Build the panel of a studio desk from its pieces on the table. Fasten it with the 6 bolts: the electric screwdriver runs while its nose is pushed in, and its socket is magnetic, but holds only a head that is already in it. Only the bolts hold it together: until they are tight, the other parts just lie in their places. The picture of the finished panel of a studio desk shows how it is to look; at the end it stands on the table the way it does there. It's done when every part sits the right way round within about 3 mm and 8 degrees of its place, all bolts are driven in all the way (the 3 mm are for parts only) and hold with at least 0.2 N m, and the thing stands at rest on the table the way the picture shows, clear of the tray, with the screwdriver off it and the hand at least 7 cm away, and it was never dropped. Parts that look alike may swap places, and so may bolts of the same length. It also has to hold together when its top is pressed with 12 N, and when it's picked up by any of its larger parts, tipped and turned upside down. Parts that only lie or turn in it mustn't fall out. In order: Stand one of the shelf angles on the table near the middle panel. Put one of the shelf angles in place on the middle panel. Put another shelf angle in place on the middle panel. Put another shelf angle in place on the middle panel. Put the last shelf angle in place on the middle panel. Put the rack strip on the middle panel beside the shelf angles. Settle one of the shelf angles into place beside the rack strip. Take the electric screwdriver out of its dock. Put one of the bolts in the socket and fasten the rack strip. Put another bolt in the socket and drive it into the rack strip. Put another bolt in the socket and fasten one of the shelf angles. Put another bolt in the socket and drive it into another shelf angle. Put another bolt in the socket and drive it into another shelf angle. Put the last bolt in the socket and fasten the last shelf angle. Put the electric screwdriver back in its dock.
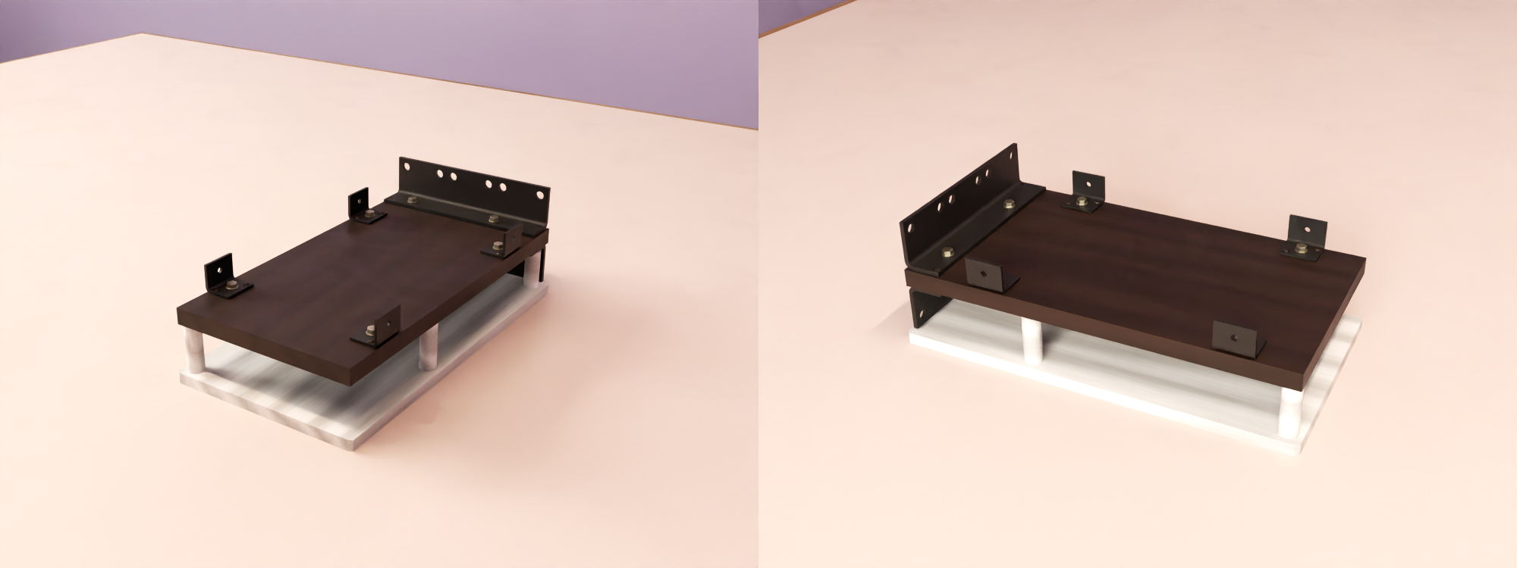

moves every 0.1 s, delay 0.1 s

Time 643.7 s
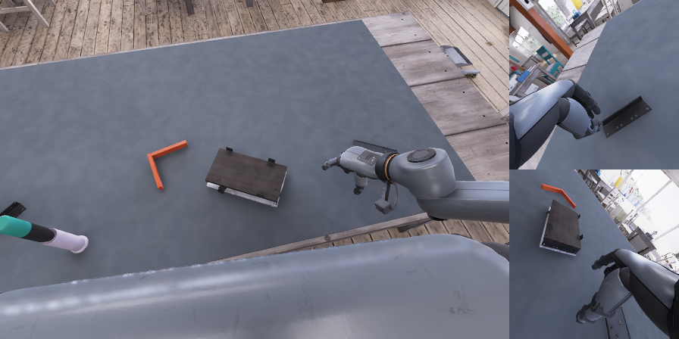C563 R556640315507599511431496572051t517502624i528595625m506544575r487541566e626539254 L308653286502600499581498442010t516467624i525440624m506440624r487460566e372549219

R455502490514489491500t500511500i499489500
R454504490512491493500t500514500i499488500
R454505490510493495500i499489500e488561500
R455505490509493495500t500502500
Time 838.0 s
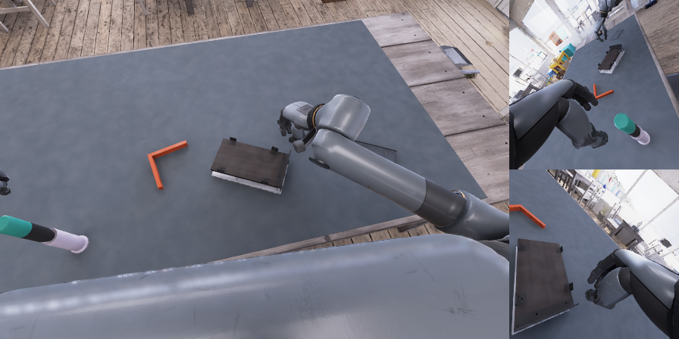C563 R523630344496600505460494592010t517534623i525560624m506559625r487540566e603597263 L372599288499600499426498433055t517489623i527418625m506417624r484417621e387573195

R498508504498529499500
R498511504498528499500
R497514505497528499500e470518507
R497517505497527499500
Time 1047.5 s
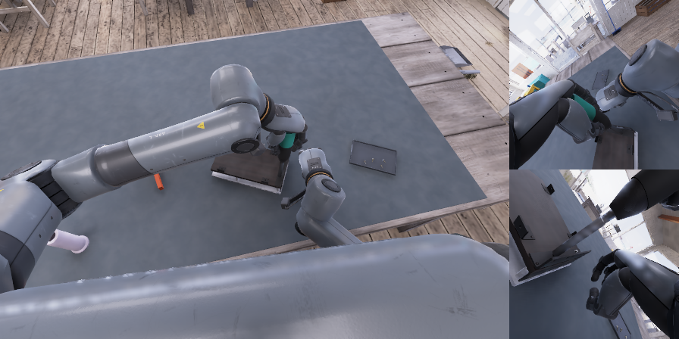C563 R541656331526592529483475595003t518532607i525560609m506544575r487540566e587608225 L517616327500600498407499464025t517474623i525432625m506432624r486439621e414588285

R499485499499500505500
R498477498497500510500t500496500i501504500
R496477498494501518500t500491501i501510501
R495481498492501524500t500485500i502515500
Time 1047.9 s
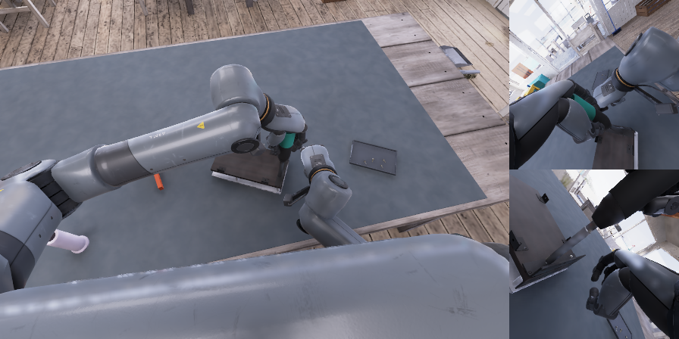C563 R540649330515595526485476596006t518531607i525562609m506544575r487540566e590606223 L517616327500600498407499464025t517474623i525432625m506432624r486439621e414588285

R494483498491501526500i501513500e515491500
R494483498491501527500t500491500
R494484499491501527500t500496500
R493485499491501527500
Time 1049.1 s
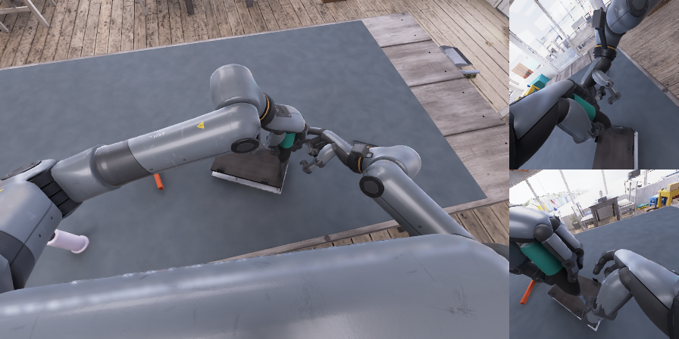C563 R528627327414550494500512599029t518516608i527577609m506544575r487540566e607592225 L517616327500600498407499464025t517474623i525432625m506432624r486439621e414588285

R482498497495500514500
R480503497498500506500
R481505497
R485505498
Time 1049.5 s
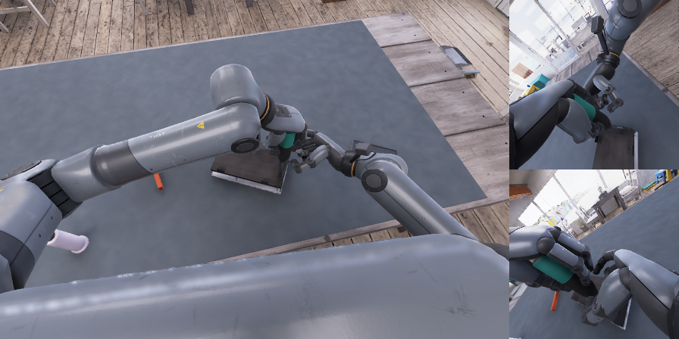C563 R521626326406533492498518598029t518516608i527577609m506544575r487540566e604596226 L517616327500600498407499464025t517474623i525432625m506432624r486439621e414588285

R492503499500500500500
hold
hold
hold
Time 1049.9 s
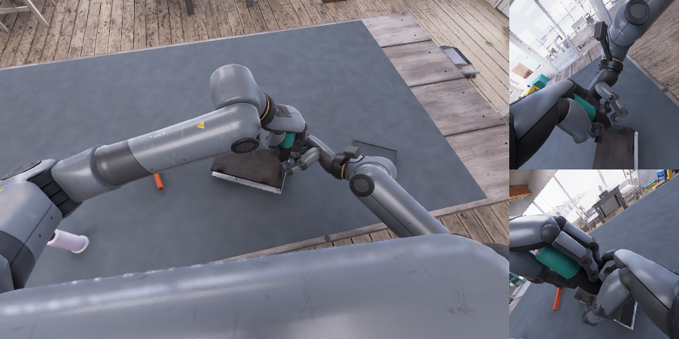C563 R518627326406533492498518598029t518516608i527577609m506544575r487540566e603597226 L517616327500600498407499464025t517474623i525433625m506432624r486439621e414588285

Rt500502500i500498500
Rt500505500i500495500
hold
Rt500504500i500495500
Rt500503500i500495500
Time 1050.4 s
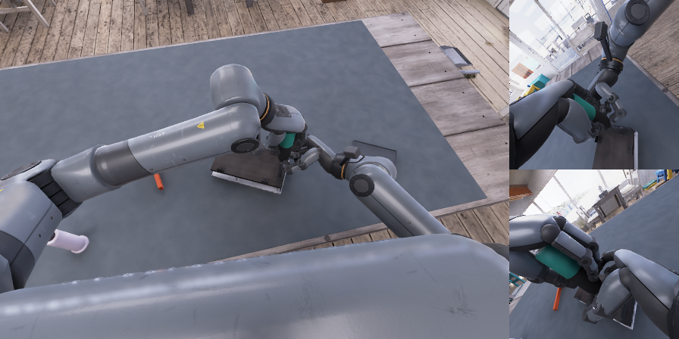C563 R518627326406533492498518598022t518520608i526572609m506544575r487540566e603597226 L517616327500600498407499464025t517474623i525433625m506432624r486439621e414588285

Ri500495500
Rt500497500i500495500
Ri500495500
Rt500503499i500497499 L500501500
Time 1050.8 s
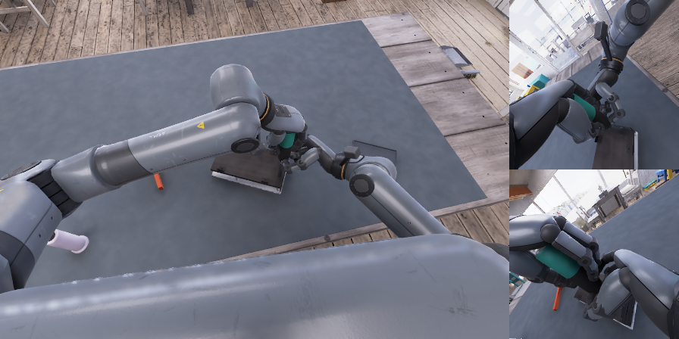C563 R518627326406533492498518598019t517520608i526567609m506544575r487540566e603597226 L517616327500600498407499464025t517474623i525433625m506432624r486439621e414588285

Rt501515496i499489494m500500498r500501498 L500500500
Rt502523492i499482489m500500497r500500497 L500501500
Rt502523491i498479487m500500497
R500500500t503523492i498478488m500500497r500500497
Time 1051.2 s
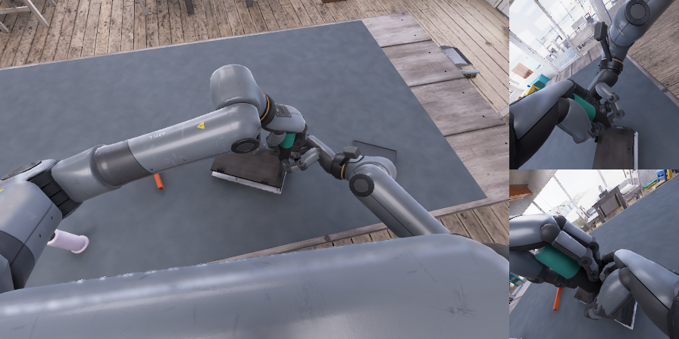C563 R518628326406533492498518598014t517524606i526565608m506544572r487540564e603597226 L517616327500600498407499464025t517474623i525432625m506432624r486439621e414588285

R500501500m500500497r500500497
Rm500500497r500500497
R500502500t504523491i498477487m500500497r500500497
Ri498477486m500500497
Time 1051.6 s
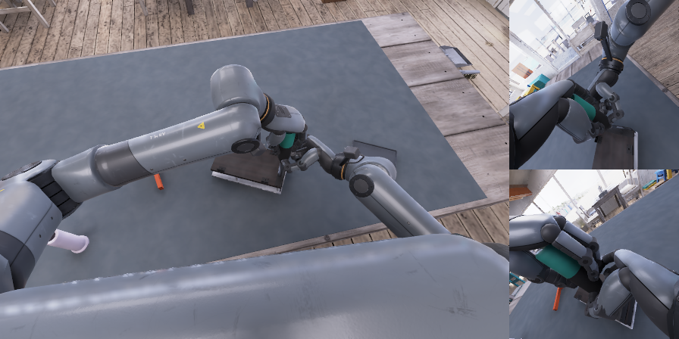C563 R518628326406533492498518598014t517525607i526566609m506544569r487540561e603597226 L517616327500600498407499463025t517474623i525432625m506432624r486439621e414589285

R500501500m500500497r500501497
Rm500500497
Rm500500497
Rm500501498r500501499
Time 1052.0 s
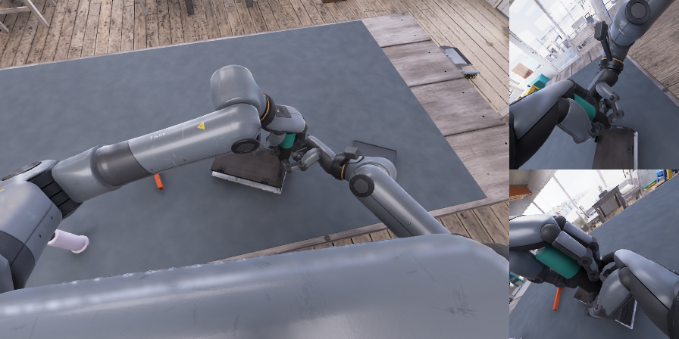C563 R518628326406533492498518598014t517525607i526566609m506544564r487541557e603597226 L517616327500600498407499463025t517474623i525432625m506432624r486439621e414589285

hold
Rr500501499
Rr500501499
L500502500
R500500501 L500504500
L499505500
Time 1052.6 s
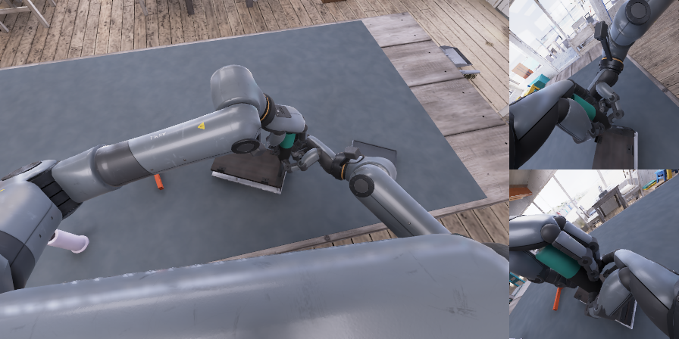C563 R518628326406533492498518598014t516525607i526566609m506545563r486543556e603597226 L517616327500600498407499463025t517474623i525433625m506432624r486439621e414589285

R499500501 L499506500
hold
R500500501 L500506500
R500500501 L500507500
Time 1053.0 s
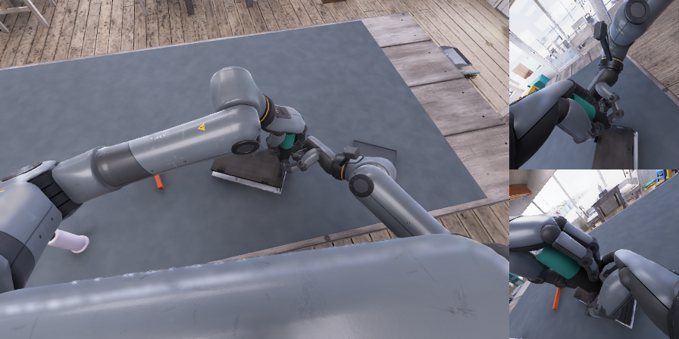C563 R518628326406533492498518598014t516525607i526566609m506545563r486543556e603597227 L517617327500600498407499464025t517474623i525433625m506432624r486439621e414589285

R499501501
hold
L499506500
R499501501 L499507500
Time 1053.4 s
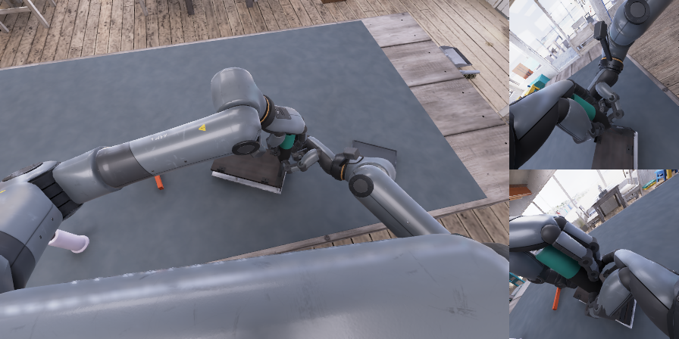C563 R518629326406533492498518598014t516525607i526566609m506545563r486543556e603597227 L517617327500600498407499463025t517474623i525433625m506432624r486439621e414589285

hold
R500501501t505523490
R500501501 L500507501
hold
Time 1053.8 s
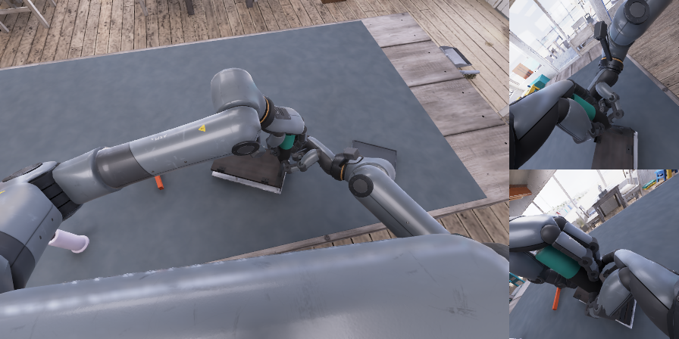C563 R518629326406533492498518598014t516525607i526566609m506545563r486543556e603597227 L517618327500600498407499463025t517474623i525433625m506432624r486439621e414589285

R499502501 L499508500
hold
L499507500
R500501501
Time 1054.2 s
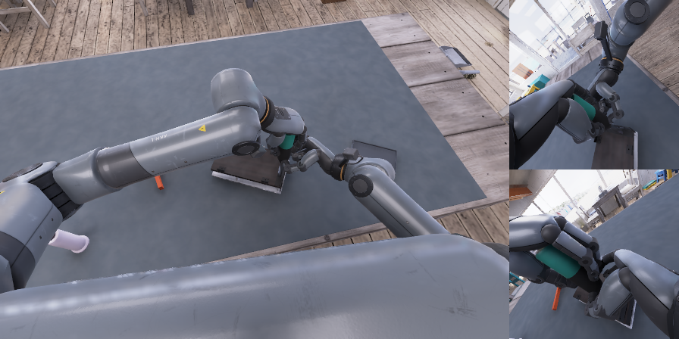C563 R518629326406533492498518598014t517525607i526566609m506545563r486543556e603597227 L517618328500600498407499463025t517474623i525433624m506432624r486439621e414589285

hold
hold
L500507500
hold
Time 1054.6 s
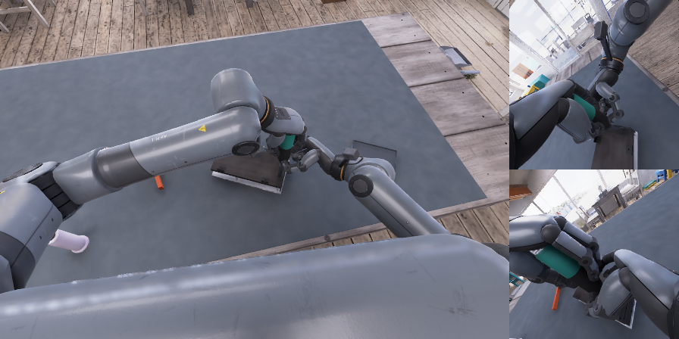C563 R518629326406533492498518598014t517525607i526566609m506545563r486543556e603597227 L517618327500600498407499464025t517474623i525433624m506432624r486439621e414589285

R499501501
R499501501
L499507500
hold
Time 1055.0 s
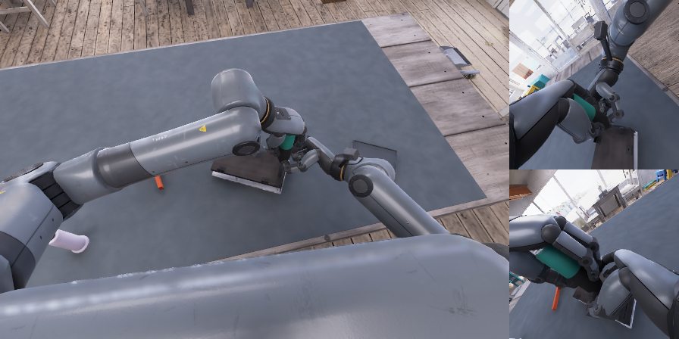C563 R518629326406533492498518598014t517525607i526566609m506545563r486543556e603597227 L517618327500600498407499464025t517474623i525433624m506432624r486439621e414589285

R499501501
hold
L499508500
R500501501
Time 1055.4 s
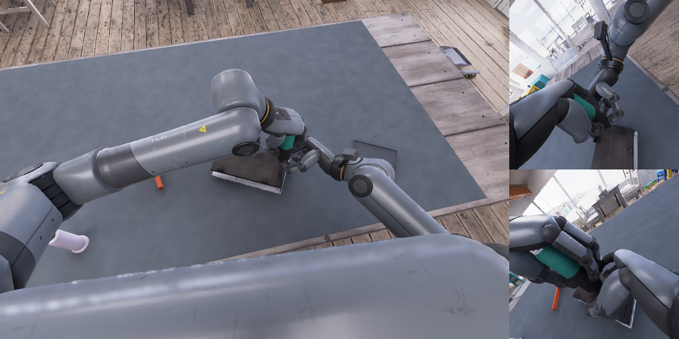C563 R518629326406533492498518598014t517525607i526566609m506545563r486543556e603597227 L517618327500600498407499464025t517474623i525433624m506432624r486439621e414589285

Li498525490
Rt506522491
hold
hold
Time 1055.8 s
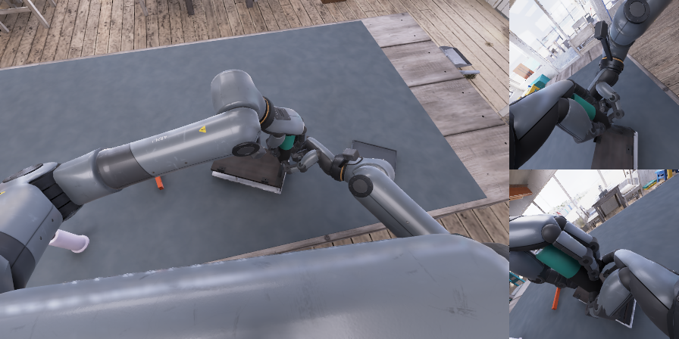C563 R518629326406533492498518598014t517525607i526566609m506545563r486543556e603597227 L517618328500600498407500463025t518474623i525433624m506432624r486439621e414589285

hold
Re507495505 Le503506496
hold
Lt503462484
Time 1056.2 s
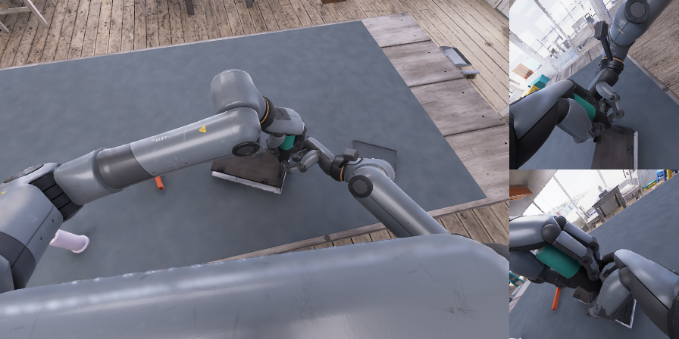C563 R518629326406533492498517598014t517525607i526566609m506545563r486543556e604596228 L517618328500600498407500463025t518474623i525433624m506432624r486439621e414590284

hold
hold
hold
hold
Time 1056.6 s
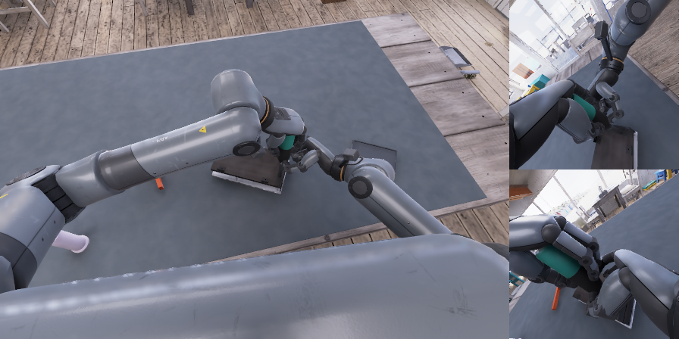C563 R518629326406533492498517598014t517525607i526566609m506545563r486543556e605596228 L517618328500600498407499463025t517474623i525433624m506432624r486439621e414590284

R499501501
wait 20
Rt506522490
hold
hold
Rt505521492i498477486
Rt503511497i499488495 L500507500
Rt500500499i500499500
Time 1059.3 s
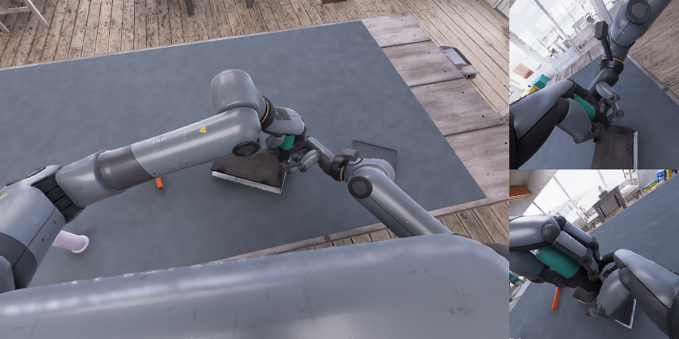C563 R518629326406533492498517598014t517525608i526566609m506545563r486543556e605596228 L517618328500600498407500463025t517474623i525433624m506432624r486439621e414591284

Rt500499500i500501500
Rt500498500i500501500 Li498524491
Rt500498500i500501500
Rt500497500i500503500
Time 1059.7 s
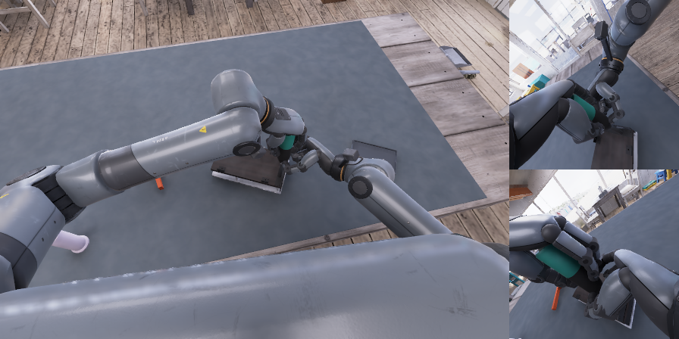C563 R518629326406533492498517598018t517523608i526568609m506545563r486543556e605596228 L517618327500600498407499463025t517474623i525433624m506432624r486439621e414591284

Rt501491500i501510499m500499505r500498504 Lt506461484
R500501501t501490500i501510499m500500506r500497506
Rt500495500i500506500m500500506r500497507
Rt500499500m500500506r500499506 Lt506461483
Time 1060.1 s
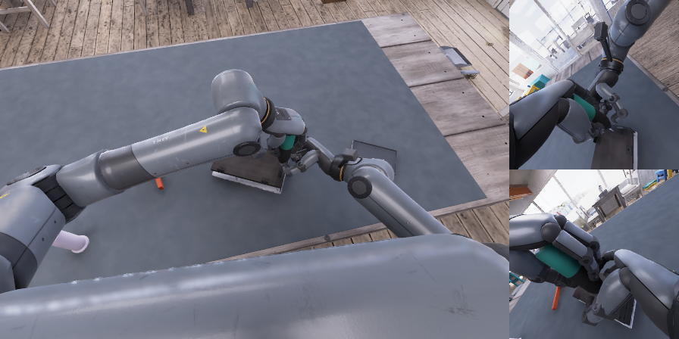C563 R518630326406533492498518598031t517514608i527578609m506545569r487540562e605596228 L517618327500600498407499464025t517474623i525433624m506432624r486439621e414590284

R507498502t500501500r500501504
R517494503t500501500i500499500m500499504r500501503
R519496505504495500500e515485508 L499507501
R514501508509488501500e507497515
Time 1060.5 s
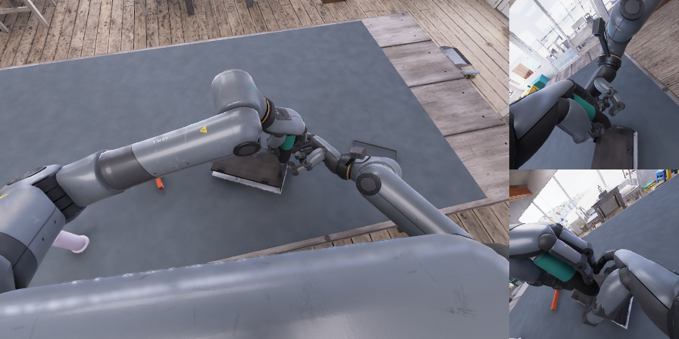C563 R523628327406533490495515599029t517515608i527577609m506544574r487540566e609592230 L517618327500600498407499464025t517474623i525433624m506432624r486439621e414590284

R507504511514483502500
R499507511517479502500
R494509511518477502500
R491509510519477502500
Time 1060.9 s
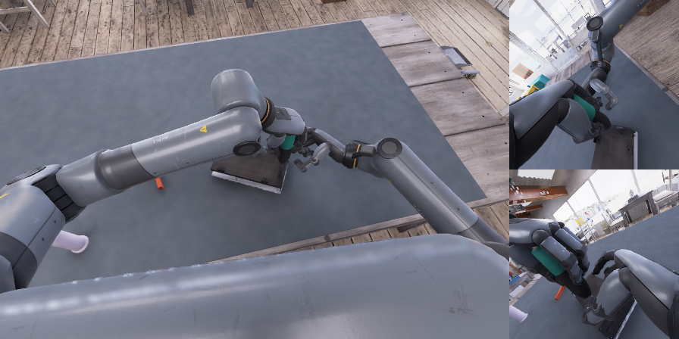C563 R524630330410535474470495595029t517515608i527577609m506544575r487540566e606596237 L517618327500600498407499464025t517474623i525433624m506432624r486439621e414590284

R491510509519477502500
R492510508518477502500 Lm499514495
R491510507518477502500
R490511505519477502500
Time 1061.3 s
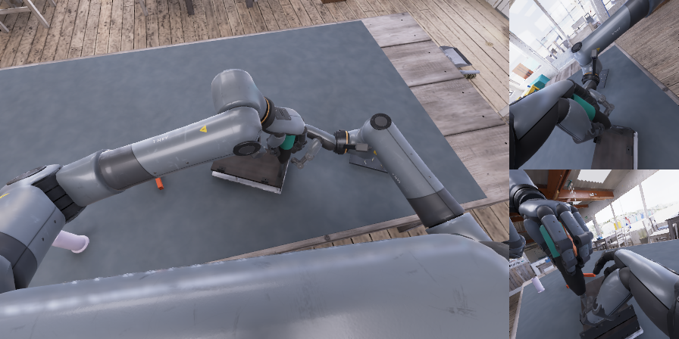C563 R520636333423543453438466571029t517515608i527577609m506544575r487540566e595605257 L517618327500600498407499464025t517474623i525433624m506432624r486439621e414590284

R489511503519478502500t500506500i500494500
R489511502518478501500t500511500i499489500
R488511501518477501500t500512500i499488500
R487511499519477501500i499489500
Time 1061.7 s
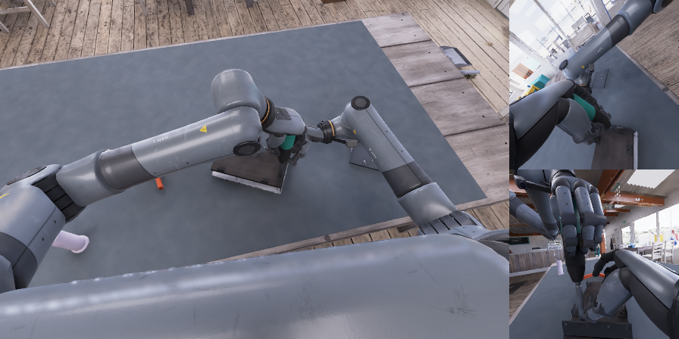C563 R516641333439556444421448534015t517524608i526567609m506544575r487540566e587606273 L517618327500600498407499464025t517474623i525433624m506432624r486439621e414590284

R487510498519478502500t500505500i500495500
R487510497518478502500t500504500i500496500
R487511496518477501500t500499500
R487512496518477501500t500500498i499492497m500500499r500500499
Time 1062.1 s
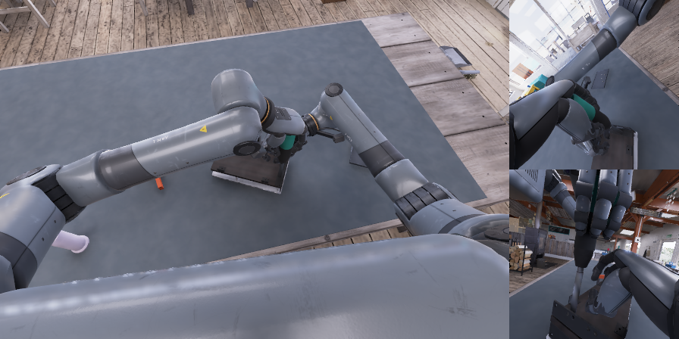C563 R511646332457571444419443490006t517530608i525561609m506544575r487540566e578604284 L517618327500600498407499464025t517474623i525433624m506432624r486439621e414590284

R490514497515482501500t501509494i499486492m500500497r500500497
R494517498508491501500t502516492i499484490
R498515498503497500500t502512495i500493495m500500497r500500497 L499507500
R500508500501499500500t499496504i501511506m500500503r500500503
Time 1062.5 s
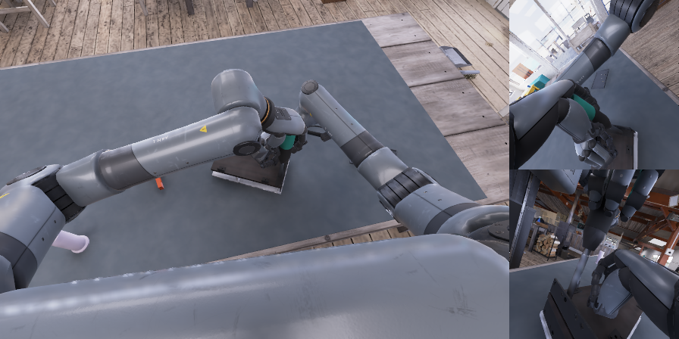C563 R508653330465578448423445468000t518538603i524550604m506544572r487540563e573603289 L517618327500600498407499464025t517474623i525433624m506432624r486439621e415590284

Lt507461483
R500500501
hold
hold
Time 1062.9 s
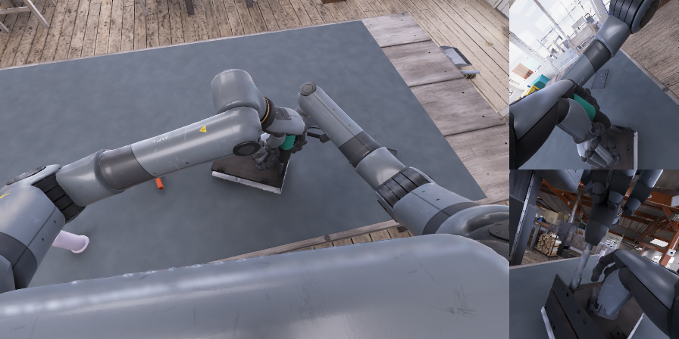C563 R508653330465578448423445467003t517533608i525560609m506544575r487540567e573603289 L517618327500600498407499464025t518474623i525433624m506432624r486439621e414590284

R501501501 Lt505461483
R500502501
R500503501
R500503500
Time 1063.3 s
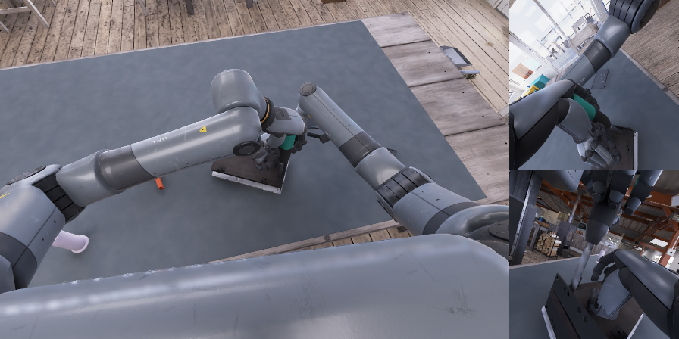C563 R508654331465578448423445467003t517533608i525560609m506544575r487540567e572603289 L517618327500600498407499464025t517474623i525433624m506432624r486439621e414590284

R500503500
hold
hold
Rt500499500
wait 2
Re495503497
hold
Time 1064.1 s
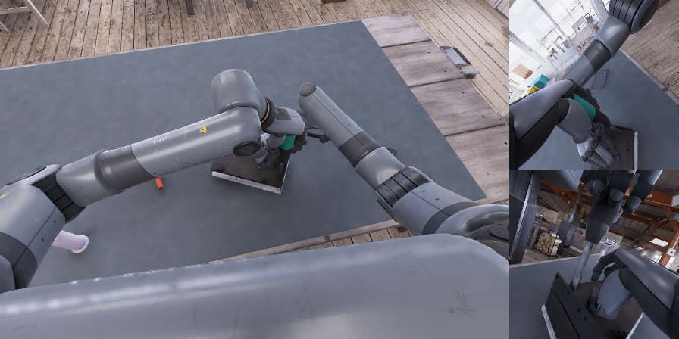C563 R508654331466579449423445467002t518534607i525560609m506544575r487540567e572603289 L517618327500600498407499464025t517474623i525433624m506432624r486439621e414590284

Rt500498501
R500503500
hold
Rt499498501
hold
Rt499497501
Lt506461483
hold
Rt499497502
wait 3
R500502500
hold
R501503500t499498500
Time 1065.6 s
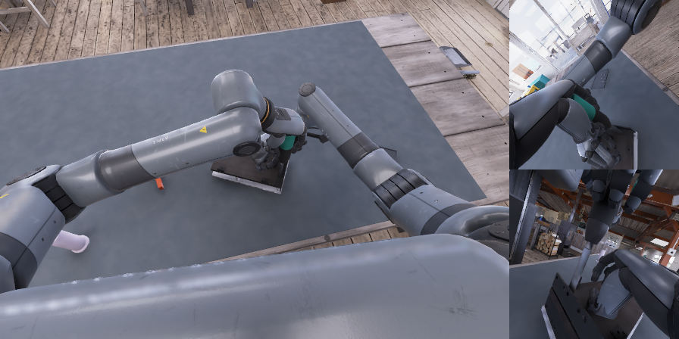C563 R508654331466579449423445467003t517533607i525560609m506544575r487540567e571604289 L517618328500600498407500464025t517474623i525433624m506432624r486439621e414591284

Rt499498500
hold
hold
hold
hold
hold
Rt499497500
hold
hold
hold
hold
hold
Rt499497501
hold
hold
Rt500497502
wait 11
Rt499497500
hold
hold
hold
hold
Lm499514495
Lm499514495
Rt499497501 Lm499514495
Lm499514495
Rt499497502 Lm499514495
Lm499514495
Lm499514495
Rt500497501 Lm499514495
Lm499514495
Lm499514495
Lm499514495
Lm499514495
Lm499514495
Lm499514495
Lm499514495
Lm499514495
Rt499497500 Lm499514495
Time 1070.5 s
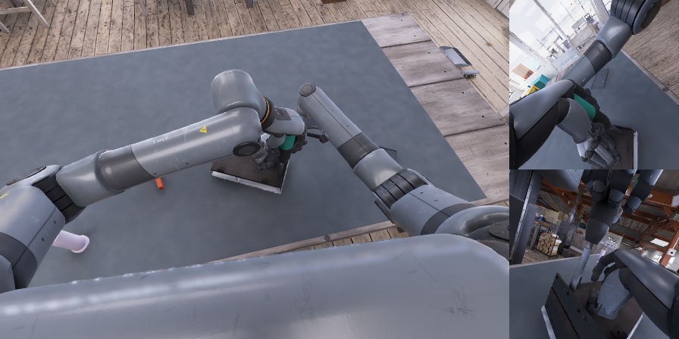C563 R508654331466579449423445467003t517532608i525560609m506544575r487540567e571604289 L517618327500600498407500464025t517474623i525433624m506432624r486439621e414590284

Lm499514495
Lm499514495
Lm499514495
Lm499514495
Lm499514495
Lm499514495
Lm499514495
Rt500497501 Lm499514495
Lm499514495
Lm499514495
Rt500497502 Lm499514495
Lm499514495
Rt499497502 Lm499514495
Lm499514495
Lm499514495
Lm499514495
Rt500497500 Lm499514495
Lm499514495
Lm499514495
Lm499514495
Lm499514495
Rt499497501 Lm499514495
Lm499514495
Lm499514495
Lm499514495
Lm499514495
Lm499514495
Lm499514495
Lm499514495
Lm499514495
Lm499514495
Lm499514495
Lm499514495
Lm499514495
Lm499514495
Lm499514495
L499505501m499514495
L499502501m499514495
L499499501m499514495
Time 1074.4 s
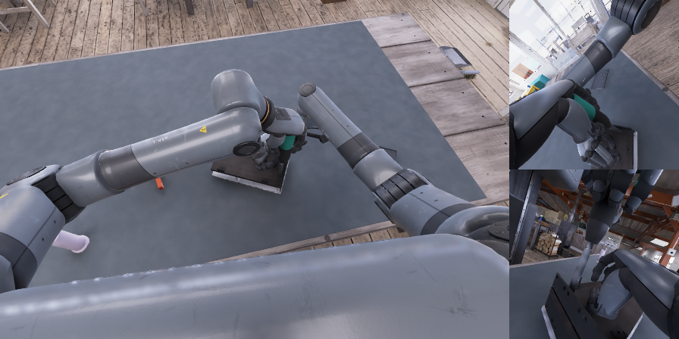C563 R508654331466579449423445467003t517533607i525560609m506544575r487540567e571604288 L517618327500600498407499464025t517474623i525433624m506432624r486439621e414590284

L500497500m499514495
L500495500m499514495
L500492500m499514495
Rt499496502 L499485500m499514495
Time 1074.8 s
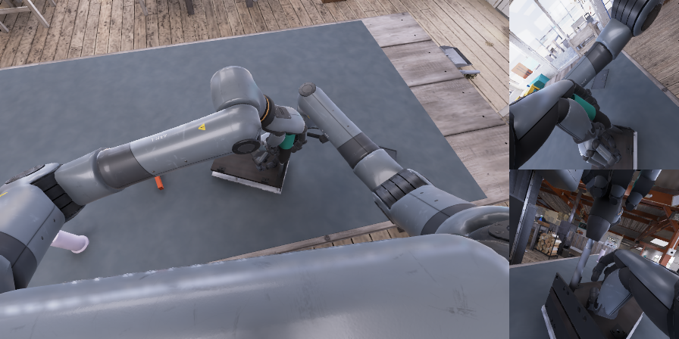C563 R508654330466579448423445467002t518533607i525560609m506544575r487540567e571604288 L517616327500600498407499464025t517474623i525433625m506432624r486439621e414590284

L498477499m499514495
R500497499 L497475496m499514495
R501487499t499496501 L495480490m499514495
R504478500498502496500t500499500 L494488489m499514495
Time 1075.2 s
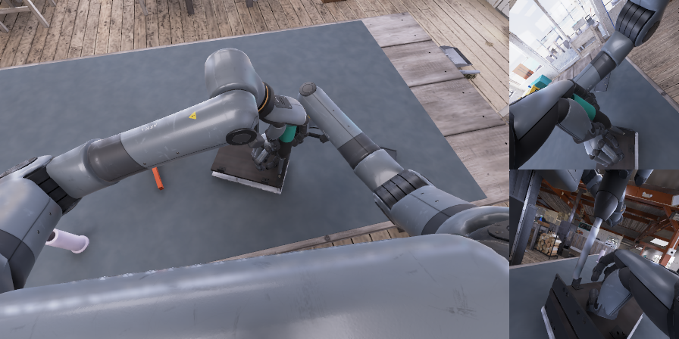C563 R508651330466578448423445467006t517530609i525560609m506544575r487540567e572604287 L515607325500600498407499464025t517474623i525433625m506432624r486439621e413587286

R510476500494506488500t500502499 L496494492m499514495
R515479501491510481500t500503499 Lm499514495
R518485502489512477500 Lm499514495
R520490503489513475500 Lm499514495
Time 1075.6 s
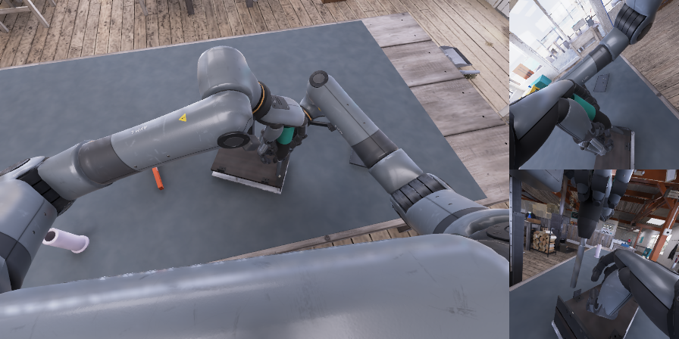C563 R513643331477579444410460481004t517531608i525560609m506544575r487540567e579603285 L514605323500600498407499463025t517474623i525433625m506432624r486439621e412587286

R520491504489514475500 Lm499514495
R520492503489514475500 L500499500m499514495
R521493502490516476500 Lm499514495
R521493502491517476500 Lm499514495
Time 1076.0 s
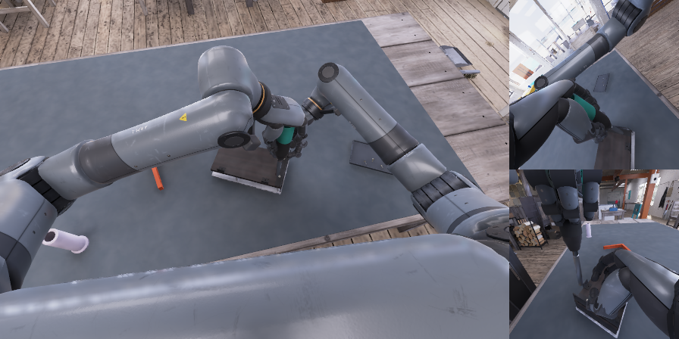C563 R523638332494574433400500509003t517532608i525560609m506544575r487540567e589598284 L514606323500600498407499464025t517474623i525433625m506432624r486439621e412587285

R521493503491518477500 Lm499514495
R521494503492520477500 Lm499514495
R521496503493520477500 Lm499514495
R521497502494521478500 Lm499514495
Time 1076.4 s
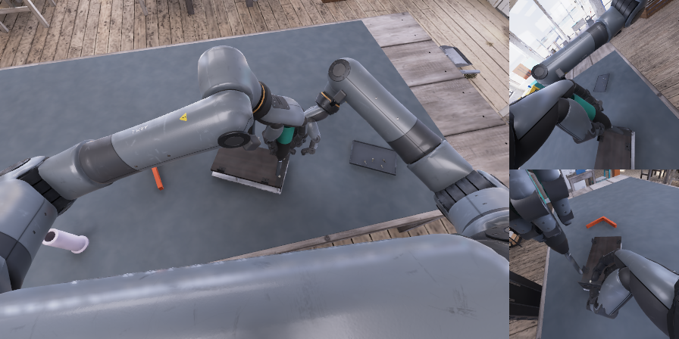C563 R532635333498566425414537535003t517532608i525560609m506544575r487540567e596594282 L514606323500600498407499464025t517474623i525433625m506432624r486439621e412587285

R521498502495522479500 Lm499514495
R521498502495522480500 Lm499514495
R522499502496523481500 Lm499514495
R522500502497524481500 Lm499514495
